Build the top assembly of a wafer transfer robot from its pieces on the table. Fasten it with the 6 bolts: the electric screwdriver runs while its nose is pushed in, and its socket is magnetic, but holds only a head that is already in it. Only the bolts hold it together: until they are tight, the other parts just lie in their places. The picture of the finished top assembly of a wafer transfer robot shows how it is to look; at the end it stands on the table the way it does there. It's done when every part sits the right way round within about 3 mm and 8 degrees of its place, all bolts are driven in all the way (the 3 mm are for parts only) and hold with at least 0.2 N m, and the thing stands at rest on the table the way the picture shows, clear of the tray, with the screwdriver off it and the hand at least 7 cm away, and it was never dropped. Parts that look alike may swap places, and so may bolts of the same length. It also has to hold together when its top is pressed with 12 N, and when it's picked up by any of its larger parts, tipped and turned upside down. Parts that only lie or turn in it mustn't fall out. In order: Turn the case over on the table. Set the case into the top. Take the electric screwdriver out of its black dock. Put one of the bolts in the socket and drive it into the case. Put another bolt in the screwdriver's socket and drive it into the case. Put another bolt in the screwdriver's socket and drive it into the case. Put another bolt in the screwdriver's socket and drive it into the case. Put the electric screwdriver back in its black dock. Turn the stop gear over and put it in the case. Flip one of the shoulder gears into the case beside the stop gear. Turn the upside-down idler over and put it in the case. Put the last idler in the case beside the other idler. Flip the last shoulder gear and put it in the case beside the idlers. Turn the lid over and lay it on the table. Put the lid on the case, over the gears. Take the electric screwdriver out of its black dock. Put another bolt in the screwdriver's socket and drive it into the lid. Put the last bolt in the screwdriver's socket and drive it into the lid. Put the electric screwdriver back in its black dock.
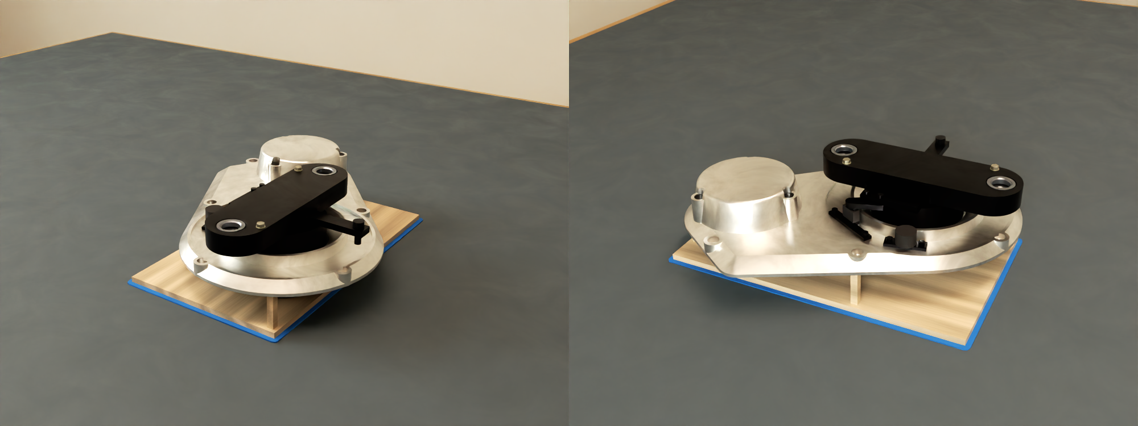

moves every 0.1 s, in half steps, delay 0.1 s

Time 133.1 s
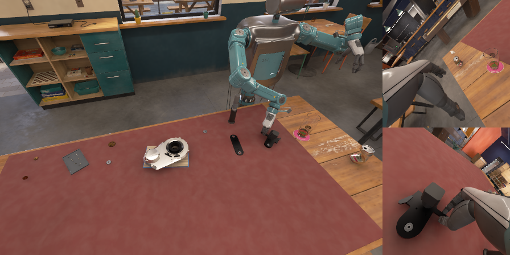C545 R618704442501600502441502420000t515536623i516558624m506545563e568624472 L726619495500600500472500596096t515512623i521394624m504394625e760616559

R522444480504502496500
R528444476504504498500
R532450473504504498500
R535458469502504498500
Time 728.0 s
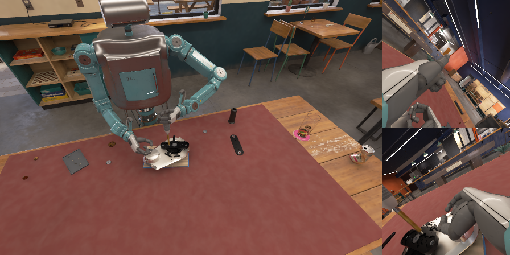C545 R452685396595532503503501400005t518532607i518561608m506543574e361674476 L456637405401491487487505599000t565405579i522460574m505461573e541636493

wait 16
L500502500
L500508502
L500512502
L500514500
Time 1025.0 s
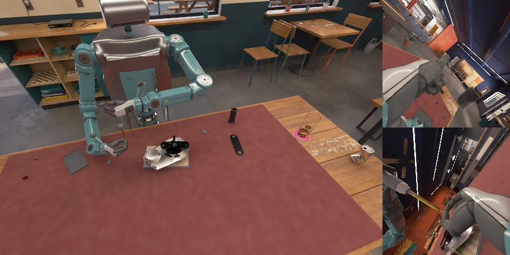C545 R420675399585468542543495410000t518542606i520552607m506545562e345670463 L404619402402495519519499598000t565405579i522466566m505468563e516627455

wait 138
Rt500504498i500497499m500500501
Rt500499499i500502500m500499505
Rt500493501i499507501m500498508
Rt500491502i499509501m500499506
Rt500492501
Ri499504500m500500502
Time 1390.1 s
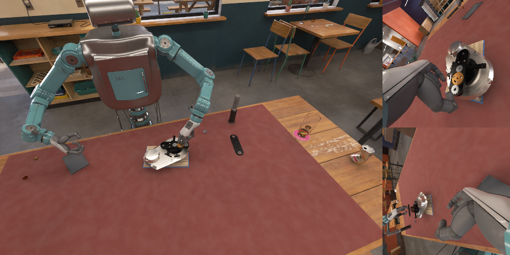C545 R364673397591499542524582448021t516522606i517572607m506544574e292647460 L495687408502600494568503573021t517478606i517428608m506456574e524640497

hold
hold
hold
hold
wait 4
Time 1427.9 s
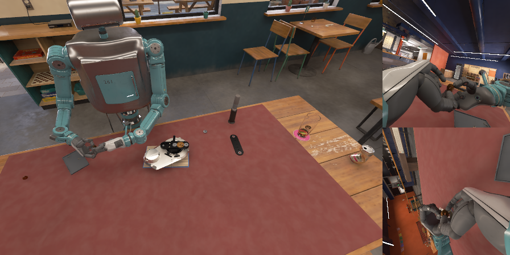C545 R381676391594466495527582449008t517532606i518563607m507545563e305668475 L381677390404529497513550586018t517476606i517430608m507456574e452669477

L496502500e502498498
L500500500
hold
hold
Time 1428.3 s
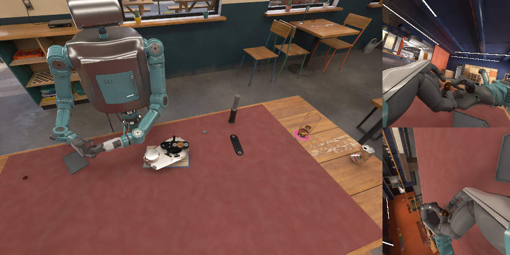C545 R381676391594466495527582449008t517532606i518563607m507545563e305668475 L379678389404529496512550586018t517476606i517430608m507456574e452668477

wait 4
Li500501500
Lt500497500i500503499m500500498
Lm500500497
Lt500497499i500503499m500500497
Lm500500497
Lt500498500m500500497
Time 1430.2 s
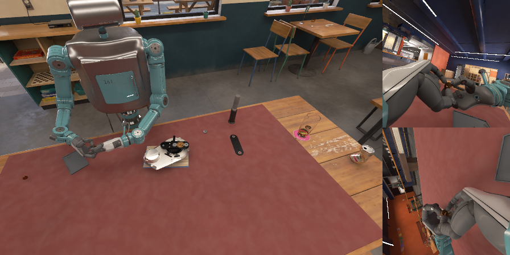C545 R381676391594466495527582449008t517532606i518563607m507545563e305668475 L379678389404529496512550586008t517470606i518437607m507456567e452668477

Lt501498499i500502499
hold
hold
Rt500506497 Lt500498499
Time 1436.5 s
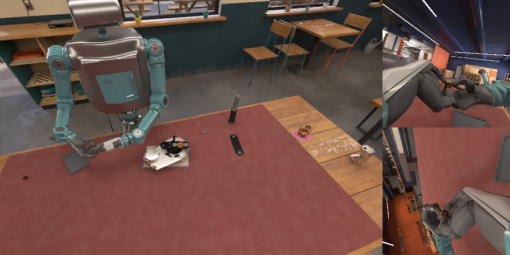C545 R381676391594466495527582449007t517532606i518563607m507545563e305668475 L379678389404529496512550586008t517469606i518437607m507456567e452668477

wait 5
Lt499498499
hold
hold
hold
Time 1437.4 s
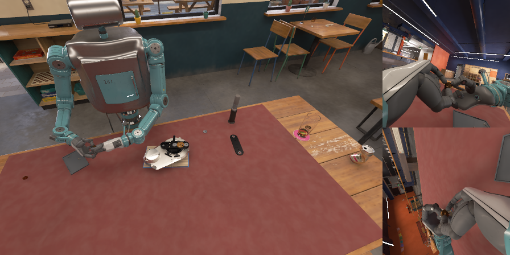C545 R381676391594466495527582449007t517532606i518563607m507545563e305668475 L379677389404529496512550586007t517469606i518437607m507456567e452668477

Li501503499
hold
hold
hold
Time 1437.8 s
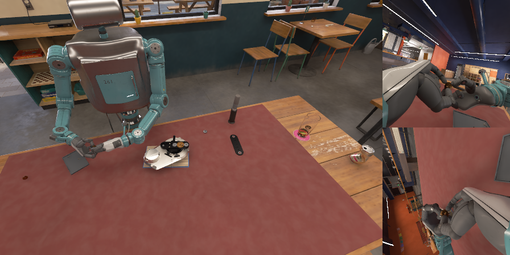C545 R381676391594466495527582449007t517532606i518563607m507545563e305668475 L379677389404529496512550586007t517469606i518437607m507456567e452668477

Li500503499
hold
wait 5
Lt500499500
hold
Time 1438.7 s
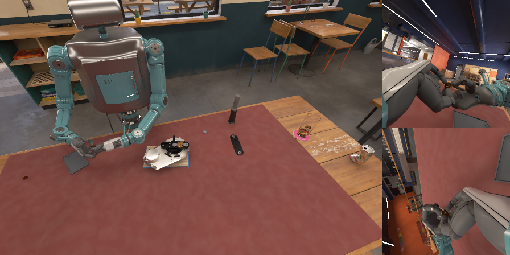C545 R381676391594466495527582449007t517532606i518563607m507545563e305668475 L379677389404529496512550586007t517469606i518437607m507456567e452668477

hold
hold
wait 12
Lt501498499
hold
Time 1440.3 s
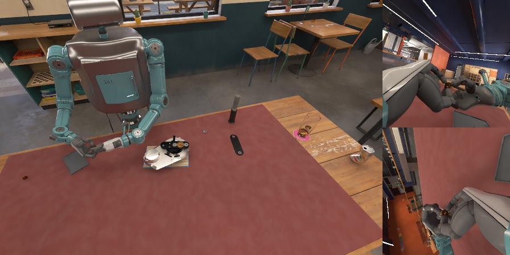C545 R381676391594466495527582449007t517532606i518563607m507545563e305668475 L379677389404529496512550586007t517469606i518437607m507456567e452668477

hold
hold
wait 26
Lt500496499i501505498m500499498
hold
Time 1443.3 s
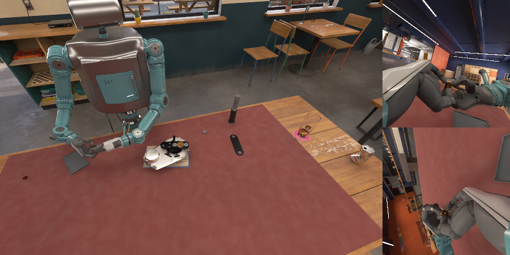C545 R381676391594466495527582449007t517532606i518563607m507545563e305668475 L379677389404529496512550586007t517469606i518437607m507456567e452668477

Li501506498m500500497
Lt500495498m500500498
Li501505498
Lm500499499
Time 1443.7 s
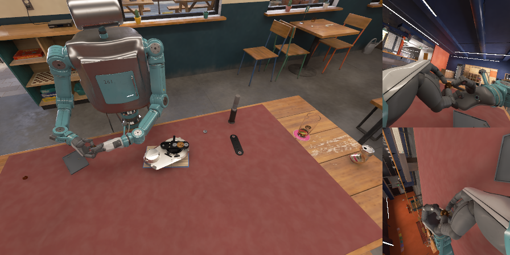C545 R381676391594466495527582449007t517532606i518563607m507545563e305668475 L379677389404529496512550586008t517469606i518438607m507456564e452668477

Lt501496498
hold
hold
Lt500496499
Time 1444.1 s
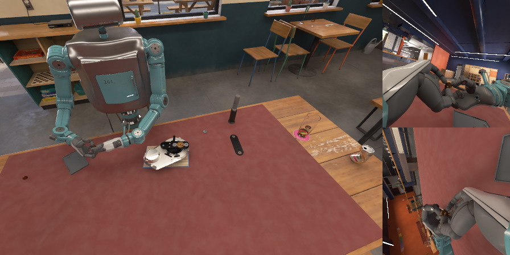C545 R381676391594466495527582449007t517532606i518563607m507545563e305668475 L379677389404529496512550586008t517469606i518438607m507455563e452668477

hold
hold
hold
Rt500503499i500497499 Li500504498
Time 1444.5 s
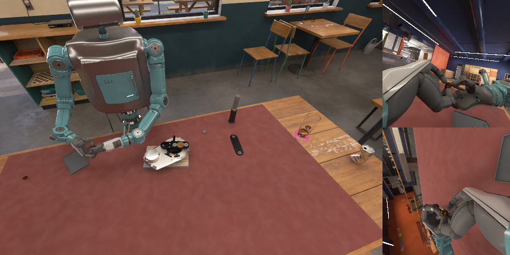C545 R381676391594466495527582449007t517532606i518563607m507545563e305668475 L379677389404529496512550586008t517469607i518438607m507455563e452668477

Rt500501500i500499500
Rt500499500i500501500
Rt500498500i500502500
Rt500497500i500503500
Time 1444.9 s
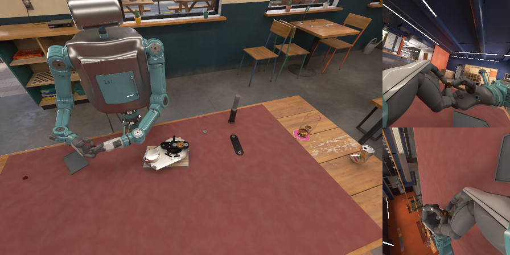C545 R381676391594466495527582449008t517531606i518563607m507545563e305668475 L379677389404529496512550586008t517469607i518438607m507455563e452668477

Rt500497500
Ri500502500
Rt500498500i500501500m500499504
Rt500496500i499503500m500499506
Rm500500507
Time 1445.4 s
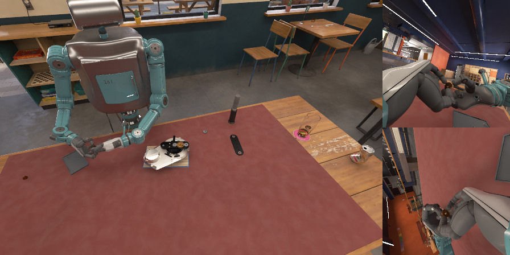C545 R382676391594466495527582449013t517528606i518567607m507545563e306668475 L379678389404529496512550586008t517469607i518438607m507455563e452668477

Ri499503501m500500506
Rm500500505
R498502500m500499504
R492504501
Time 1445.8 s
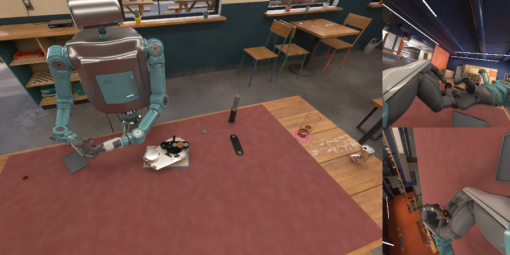C545 R382676391594466495527582449017t517524606i517570608m507544571e306668475 L379678389404529496512550586008t517469607i518438607m507455563e452668477

R482506500
R472508502
R468510501 Lt501496498
R480506500
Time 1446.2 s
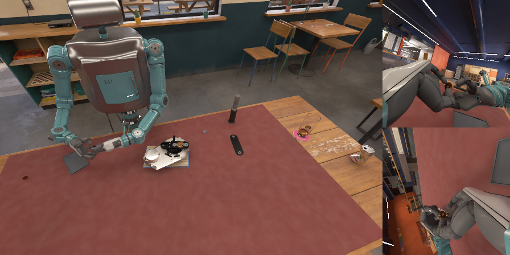C545 R378677391594466495527582449017t517524606i517570608m507543574e304668476 L379678389404529496512550586008t517469607i518438607m507455563e452668477

hold
hold
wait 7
Lt500496498
hold
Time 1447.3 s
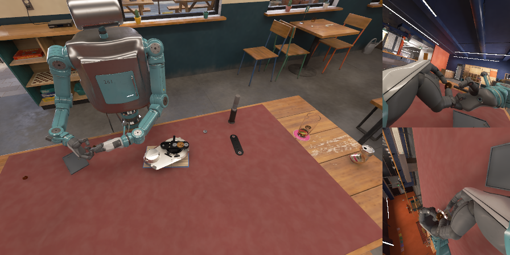C545 R376678391594466495527582449017t517524606i517570608m507543574e303667476 L379678389404529496512550586008t517469607i518438607m507455563e452668477

hold
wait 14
Li500503499
hold
hold
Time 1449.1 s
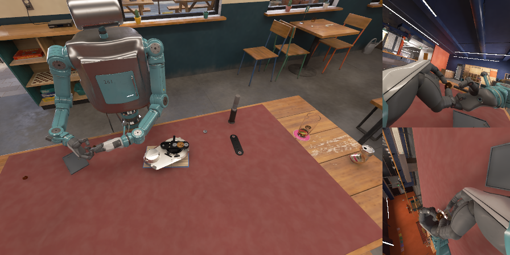C545 R376678391594466495527582449017t517524606i517570608m507543574e303667476 L379678389404529496512550586008t517469607i518438607m507455563e452668477

Li501504499
hold
hold
Li500503498m500500501
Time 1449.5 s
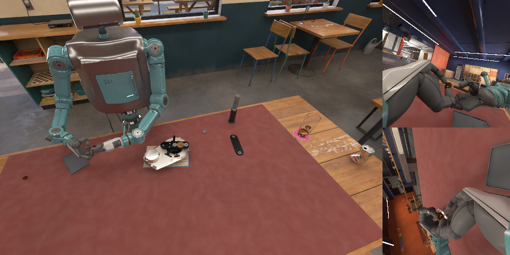C545 R376678391594466495527582449017t517524606i517570608m507543574e303667476 L379678389404529496512550586008t517469607i518438608m507455563e452668477

Lt500497498m500501501
Lm500501502
hold
hold
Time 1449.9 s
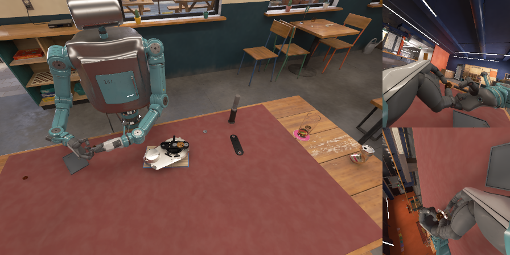C545 R376678391594466495527582449017t517524606i517570608m507543574e303667476 L379678389404529496512550586007t517469606i518437608m507456564e452668477

hold
Lm500500499
hold
Li501504498
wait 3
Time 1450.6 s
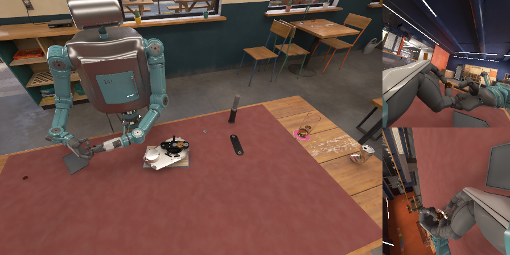C545 R376678391594466495527582449017t517524606i517570608m507543574e303667476 L379678389404529496512550586007t517469606i518437608m507456564e452668477

Lm500499499
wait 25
Lt500497499
hold
hold
hold
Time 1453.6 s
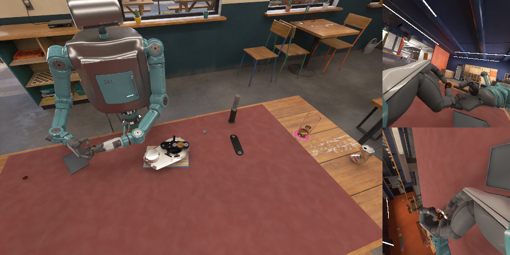C545 R376678391594466495527582449017t517524606i517570608m507543574e303667476 L379678389404529496512550586008t517469606i518438607m507455563e452668477

hold
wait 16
R494500499 L512498501498500498500t501495498i501505498
R484502497498498502500 L530496505499500492500
R478502496496496504500 L554494507500500482500t501494498i501506498
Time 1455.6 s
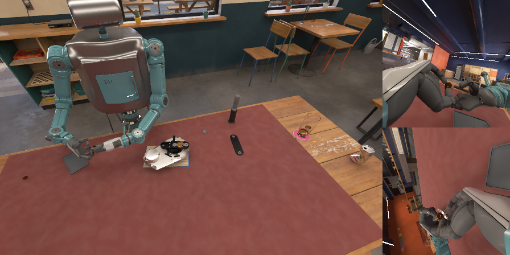C545 R375678391594466495527581449017t517524606i517570608m507543574e303667476 L380677389405530496512550586008t517469607i518438607m507455563e452668477

R478502496492494505500 L572492508500502474500
R478502496485494507500 L583494511501502468500
R478500496483492509500 L589494516501502464500e612466502
R476498496483490511500 L591496518501504462500
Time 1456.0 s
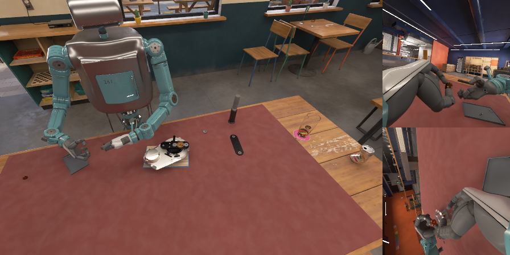C545 R370679390595469501526579445017t517524606i517570608m507543574e301666475 L394677391411546497521547586008t517469607i518438608m507455563e469666479

R476498496481490512500 L593498518501504462500
R474498494479490512500 L593502516501504462500
R474496494481490512500 L593504518501504462500
R474494494481490510500 L593504516501502462500
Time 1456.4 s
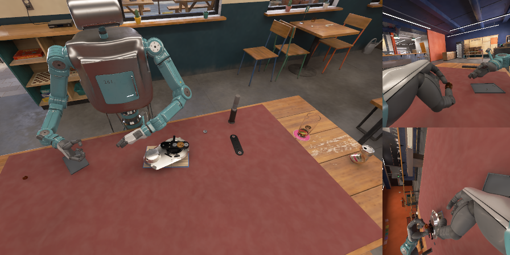C545 R365679390597478511524573436017t517524606i517570608m507543574e298665472 L414677395428569499535538585008t517469607i518438608m507455563e490657480

R474492496481490510500 L593506516501502462500
R474490496481490512500 L589508518501504462500
R476490496481490512500 L586510521501504462500
R478490496479490512500 L586514521499504460500
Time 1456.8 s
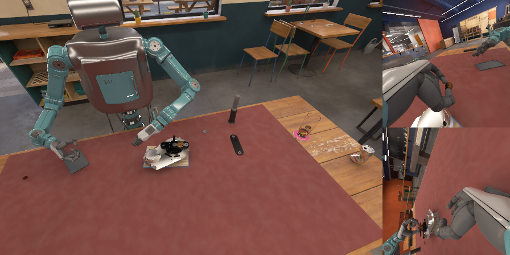C545 R360678389597488521523565428017t517524606i517570608m507543574e295663469 L434679399449586500546527585008t517469607i518438608m507455563e502648483

R478488498481490510500 L587516519501502460500
R478486498481490510500 L587518517501502462500
R480486498483490511500 L589520518501502462500
R482486496483492511500 L585524519501504462500
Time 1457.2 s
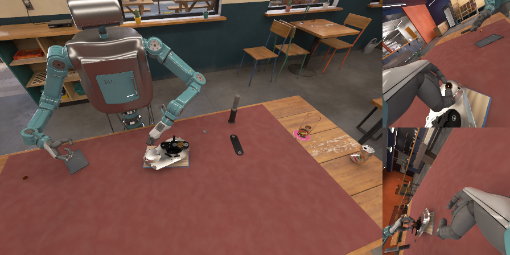C545 R355675389596500529524556421017t517524606i517570608m507543574e291661467 L454683403476597501553512584008t517469607i518438608m507455563e509641487

R486486499485494509500 L577526517501504466500
R490488499490494505500 L559528513500502474500
R492492499494496503500 L541526510500500482500
R494496499496498504500 L524520506501500490500
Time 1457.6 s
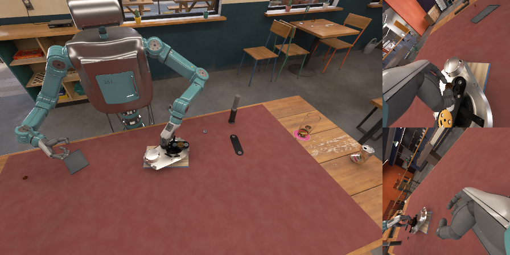C545 R352673389594509533525549416017t517524606i517570608m507543574e289659465 L471688407499600502556499583008t517469607i518438608m507455563e513636491

L510510501
L502504500500500498500
R500500500 L500500500
hold
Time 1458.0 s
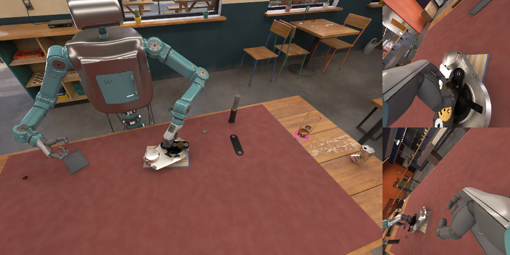C545 R351673388593511534525548416017t517524606i517570608m507543574e288658465 L474691408504600502555496583008t518469607i518438608m507455563e513636492

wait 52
Lt501494497
hold
hold
hold
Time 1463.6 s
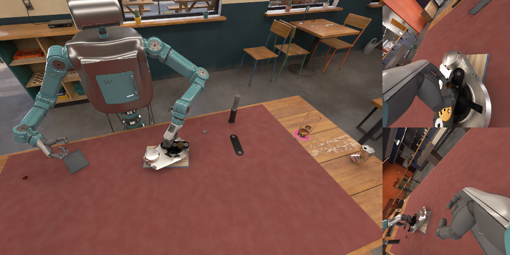C545 R351673388593511534525548416017t517524606i517570608m507543574e288658465 L474691408504600502555496583008t518469607i518438608m507455563e514636492

Lt500494497
hold
hold
hold
hold
